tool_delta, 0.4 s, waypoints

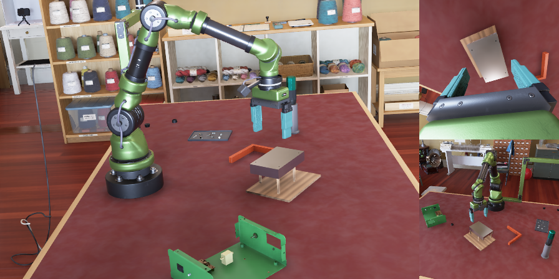R 130 511 1461, 0 100 0, -69 0 72, 94. Camera 680, -3 34 94, 100 8 0

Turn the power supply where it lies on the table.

R481500575500499481500
